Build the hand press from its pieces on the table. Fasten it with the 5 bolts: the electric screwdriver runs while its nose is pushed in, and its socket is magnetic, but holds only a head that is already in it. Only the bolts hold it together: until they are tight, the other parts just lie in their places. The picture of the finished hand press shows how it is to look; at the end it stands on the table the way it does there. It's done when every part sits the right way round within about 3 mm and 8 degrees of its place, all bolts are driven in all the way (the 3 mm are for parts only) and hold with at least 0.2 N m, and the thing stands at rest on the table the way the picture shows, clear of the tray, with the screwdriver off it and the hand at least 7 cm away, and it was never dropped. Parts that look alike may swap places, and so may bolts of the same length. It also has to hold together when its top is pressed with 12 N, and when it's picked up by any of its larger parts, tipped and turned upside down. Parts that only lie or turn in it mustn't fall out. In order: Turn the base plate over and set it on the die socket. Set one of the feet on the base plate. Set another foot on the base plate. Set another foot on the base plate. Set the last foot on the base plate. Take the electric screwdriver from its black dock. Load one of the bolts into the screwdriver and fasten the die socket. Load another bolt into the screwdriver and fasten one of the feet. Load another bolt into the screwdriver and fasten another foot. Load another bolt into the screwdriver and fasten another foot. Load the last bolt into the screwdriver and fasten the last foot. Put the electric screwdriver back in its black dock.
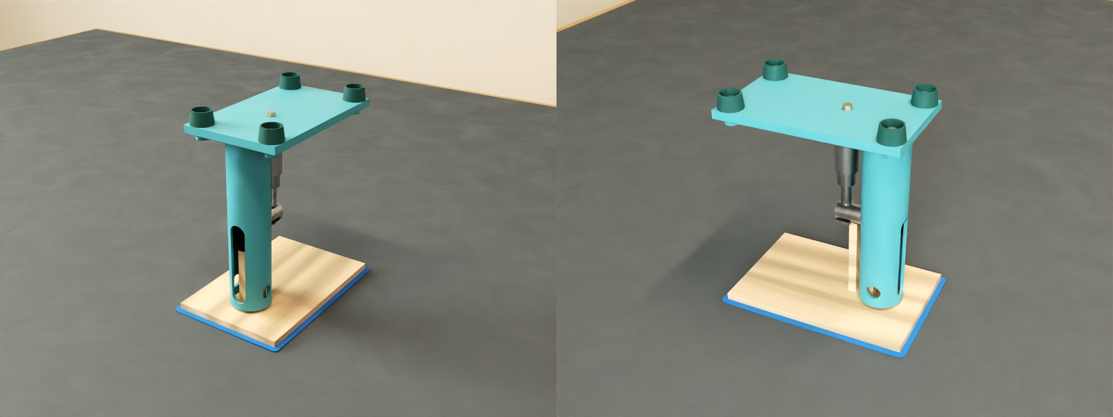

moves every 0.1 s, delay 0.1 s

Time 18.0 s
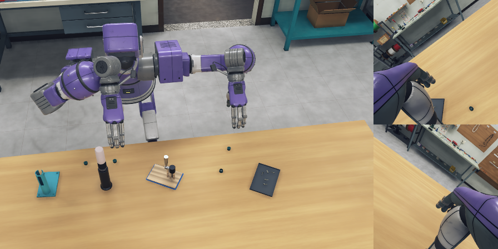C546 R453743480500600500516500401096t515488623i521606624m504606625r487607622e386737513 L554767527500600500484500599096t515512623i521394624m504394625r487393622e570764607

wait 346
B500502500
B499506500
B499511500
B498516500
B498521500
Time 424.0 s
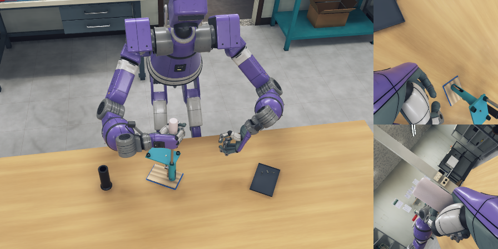C546 R506760506562499579579497438000t535563603i520536569m505536569r491532563e431787548 L542796514401514505489407534003t517465606i518440607m507456574r490460566e604791590

hold
Rm499510488
hold
R501501499502500499500
R501500499
R501498499
R501496500r499510492
R500493500
R500491500
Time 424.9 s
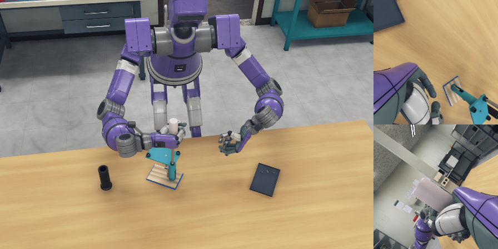C546 R507759505562497579579498438000t535563603i520536569m505536569r491532563e432787548 L542796514401514505489407534003t517465606i518440607m507456574r490460566e604791590

R500490500500500499500
R500491500m501510488
R500493500
R500495501
hold
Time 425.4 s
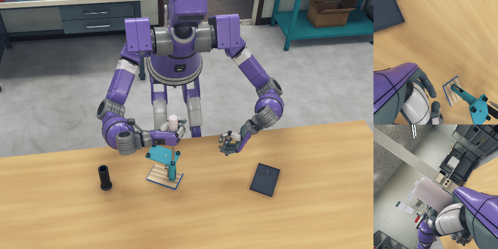C546 R507755505562496579579497438000t535563603i520536569m506536569r491532563e432786547 L542796514401514505489407534003t517465606i518440607m507456574r490460566e604791590

R500499500
hold
Rr500509491
hold
hold
hold
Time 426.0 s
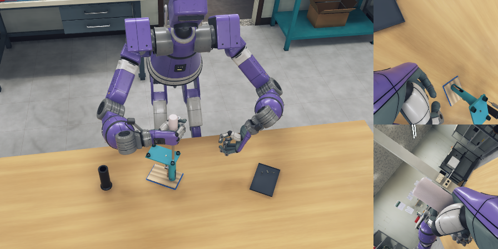C546 R507755505562496579579497438000t535563603i520536569m506536569r491532563e432786547 L542796514401514505489407534003t517465606i518440607m507456574r490460566e604791590

Rm500510488
hold
hold
hold
Rr499509491
hold
hold
hold
hold
Rm499510488
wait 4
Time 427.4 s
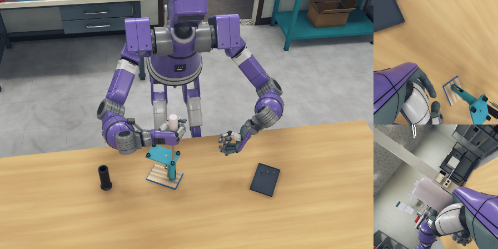C546 R507755505562496579579497438000t535563603i520536569m505536569r491532563e432786547 L542796514401514505489407534003t517465606i518440607m507456574r490460566e604791590

Rm500510488
hold
hold
hold
Rm501510488
hold
Ri502510488
hold
Rr499509492
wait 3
Ri501510487
hold
Rm500510488
hold
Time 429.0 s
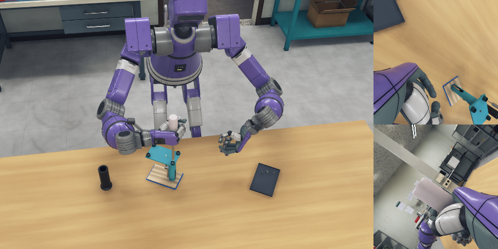C546 R507755505562496579579497438000t535563603i520537570m506536569r491532563e432786547 L542796514401514505489407534003t517465606i518440607m507456574r490460566e604791590

hold
Rr499509491
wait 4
Rm499510488
hold
hold
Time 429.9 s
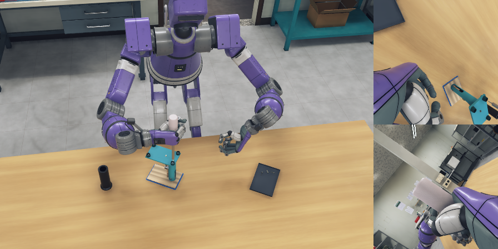C546 R507755505562496579579497438000t535563603i520537570m505536569r491532563e432786547 L542796514401514505489407534003t517465606i518440607m507456574r490460566e604791590

Rr500509491
hold
Rm500510488
hold
Rm501510488
hold
hold
hold
Ri502509487
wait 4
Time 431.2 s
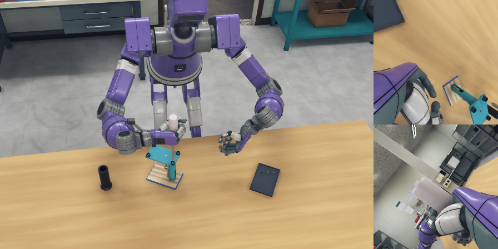C546 R507755505562496579579497438000t535563603i520537569m506536569r491532563e432786547 L542796514401514505489407534003t517465606i518440607m507456574r490460566e604791590

Rr499509491
hold
hold
hold
Rm499510488
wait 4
Ri501509487
R500500500m500510488
R500501500r499509492
R500503500
R499504500
R499505500m501510488
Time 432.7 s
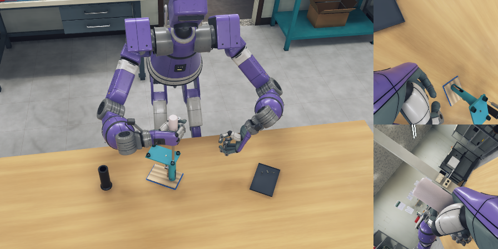C546 R507755505562496579579497438000t535563603i520537569m505536569r491532563e432786547 L542796514401514505489407534003t517465606i518440607m507456574r490460566e604791590

R500504499
R500502499
R500501500
hold
hold
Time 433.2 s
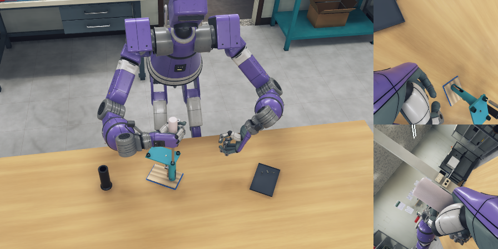C546 R506757505562496579579497438000t535563603i520537569m506536569r491532563e432787547 L542796514401514505489407534003t517465606i518440607m507456574r490460566e604791590

hold
Rr499509491
hold
hold
Rm500510488
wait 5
Rr500509491
Ri501509486
hold
hold
Rm499510488
hold
hold
Rr499509492
hold
R499501500i502510487m500510488
R498502501
hold
